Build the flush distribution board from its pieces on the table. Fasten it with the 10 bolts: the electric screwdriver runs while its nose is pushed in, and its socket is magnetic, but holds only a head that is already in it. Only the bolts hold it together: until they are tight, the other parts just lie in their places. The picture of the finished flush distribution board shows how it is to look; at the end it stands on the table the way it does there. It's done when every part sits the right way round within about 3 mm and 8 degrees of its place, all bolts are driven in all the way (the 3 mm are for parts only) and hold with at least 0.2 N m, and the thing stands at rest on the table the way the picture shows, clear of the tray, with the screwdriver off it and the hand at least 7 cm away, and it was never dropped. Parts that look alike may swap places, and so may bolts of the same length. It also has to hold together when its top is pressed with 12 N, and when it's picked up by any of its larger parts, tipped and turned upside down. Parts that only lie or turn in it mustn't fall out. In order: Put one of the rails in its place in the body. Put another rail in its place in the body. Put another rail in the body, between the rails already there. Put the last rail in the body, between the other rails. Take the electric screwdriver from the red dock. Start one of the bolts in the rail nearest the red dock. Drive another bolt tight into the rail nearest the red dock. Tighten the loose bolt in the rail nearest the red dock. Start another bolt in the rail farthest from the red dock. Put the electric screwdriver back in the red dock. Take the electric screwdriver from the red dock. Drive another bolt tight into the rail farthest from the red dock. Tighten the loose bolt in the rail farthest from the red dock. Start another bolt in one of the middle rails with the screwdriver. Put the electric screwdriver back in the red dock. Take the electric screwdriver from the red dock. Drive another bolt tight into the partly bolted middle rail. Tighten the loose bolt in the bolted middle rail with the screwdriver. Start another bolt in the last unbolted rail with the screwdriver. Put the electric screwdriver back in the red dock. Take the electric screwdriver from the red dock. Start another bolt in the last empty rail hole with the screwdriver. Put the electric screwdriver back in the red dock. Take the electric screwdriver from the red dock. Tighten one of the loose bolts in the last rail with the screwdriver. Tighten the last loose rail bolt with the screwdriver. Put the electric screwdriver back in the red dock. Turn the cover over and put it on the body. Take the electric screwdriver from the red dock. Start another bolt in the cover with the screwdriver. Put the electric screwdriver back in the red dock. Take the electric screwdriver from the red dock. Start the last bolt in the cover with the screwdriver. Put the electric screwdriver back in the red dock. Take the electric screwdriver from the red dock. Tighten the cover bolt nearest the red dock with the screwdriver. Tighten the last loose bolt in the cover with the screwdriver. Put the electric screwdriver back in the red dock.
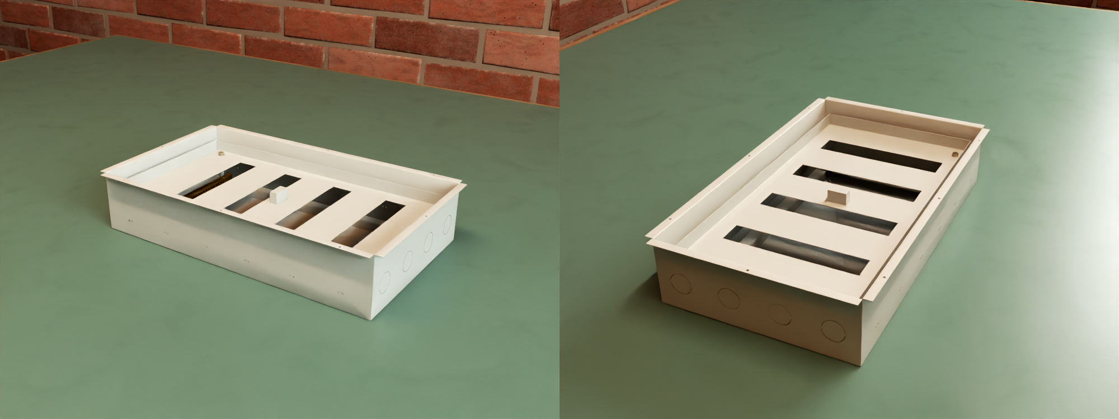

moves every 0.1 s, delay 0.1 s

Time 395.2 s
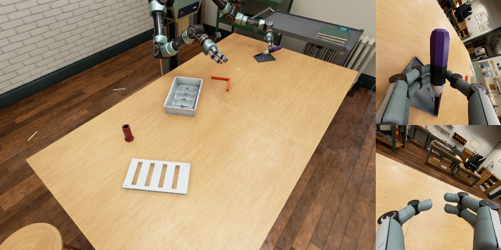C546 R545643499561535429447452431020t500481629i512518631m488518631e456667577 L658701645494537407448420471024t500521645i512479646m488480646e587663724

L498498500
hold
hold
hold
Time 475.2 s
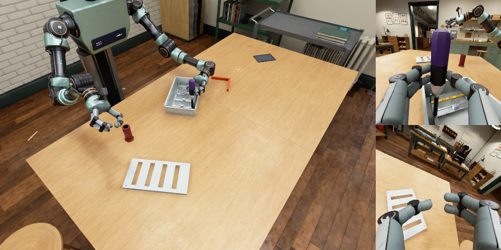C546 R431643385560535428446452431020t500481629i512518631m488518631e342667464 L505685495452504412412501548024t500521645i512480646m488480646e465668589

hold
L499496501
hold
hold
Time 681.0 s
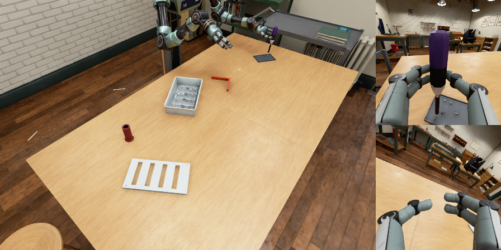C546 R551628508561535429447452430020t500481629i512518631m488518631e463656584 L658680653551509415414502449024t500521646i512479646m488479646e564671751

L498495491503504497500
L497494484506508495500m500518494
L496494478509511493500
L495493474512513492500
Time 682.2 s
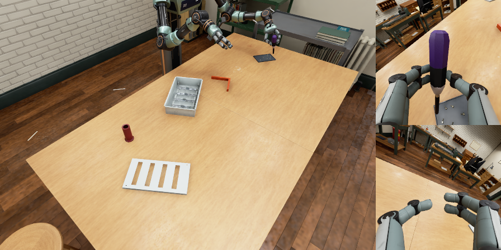C546 R551628508561535429447452430020t500481629i512518631m488518631e463656584 L653680629508550414407534511024t500520646i512479646m488479646e581663724

L491507498519513503500
L488506499519512504500
L485507499519512504500
L484508500516511504500
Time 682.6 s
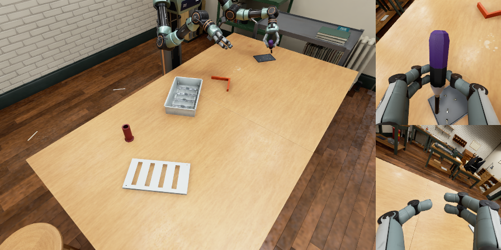C546 R551628508561535429447452430020t500481629i512518631m488518631e463656584 L649685628490573432410523538024t500520646i512479646m488479646e587655712

L483509500514510505500
L486509501511507504500i500518493
L490509501507505502500
L495508501
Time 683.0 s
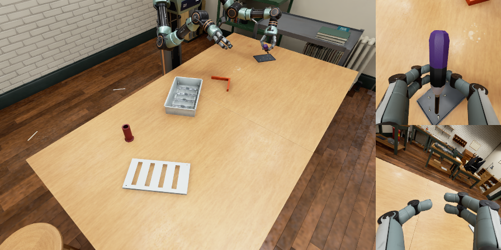C546 R551628508561535429447452430020t500481629i512518631m488518631e463656584 L642690628477583450415508552024t500520646i512479646m488479646e589649703

L498506501
hold
hold
hold
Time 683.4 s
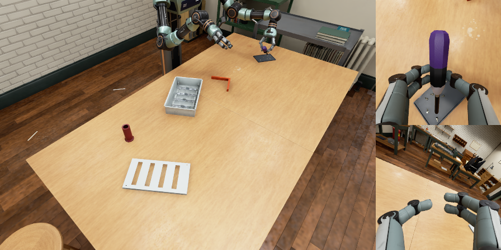C546 R551628508561535429447452430020t500481629i512518631m488518631e463656584 L642693628476584451416508554024t500520646i512479646m488479646e588649702

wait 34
L501499502500499500500
L504502505500498500500
L506504507501497500500
L507505509501497500500
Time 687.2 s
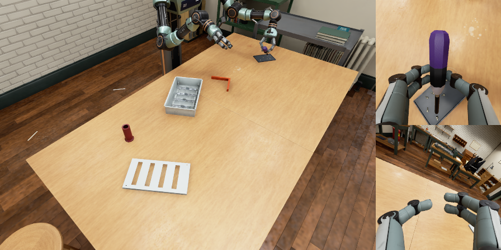C546 R551628508561535429447452430020t500481629i512518631m488518631e463656584 L643694629477584451415507552024t500520646i512479646m488479646e589649702

L506504508500498500500
L503503505
L500501502
L499498501500499499500
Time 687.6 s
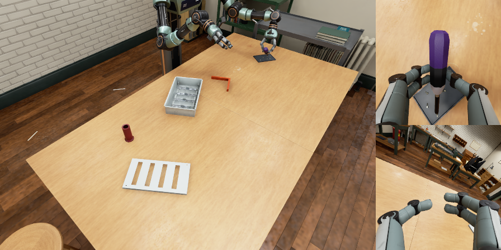C546 R551628508561535429447452430020t500481629i512518631m488518631e463656584 L645697631478584451414507550024t500520646i512479646m488479646e590649703

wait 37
L499498502
hold
L499499502
L500498503500501500500
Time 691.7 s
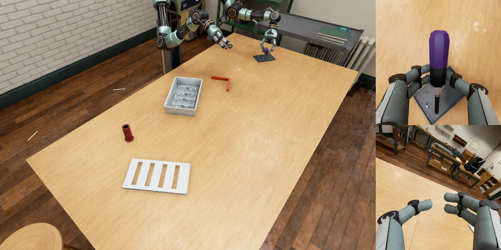C546 R551628508561535429447452430020t500481629i512518631m488518631e463656584 L645697632479585451413507549024t500520646i512479646m488479646e589649704

L500498504
L498498506500504500500
L495499509500509500500
L493498511499513500500
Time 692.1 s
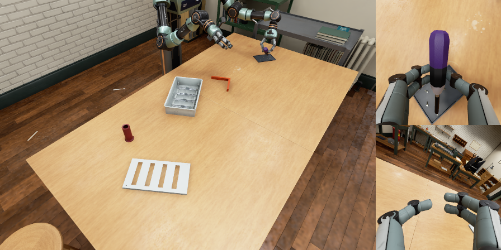C546 R551628508561535429447452430020t500481629i512518631m488518631e463656584 L645697633478585452415507552024t500520646i512479646m488479646e590649704

L491498512499514500500
L491498513500515500500
L492498513500515500500
L496498511500512500500
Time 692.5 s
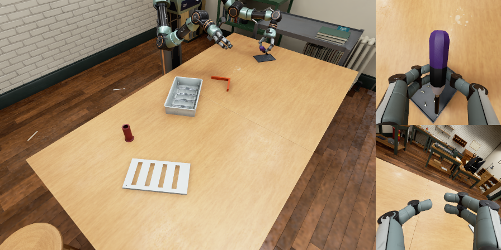C546 R551628508561535429447452430020t500481629i512518631m488518631e463656584 L642697638468584457427507568024t500520646i512479646m488479646e591648705

L501498508500507500500
L504498505
L505498503500501500500
L503498502
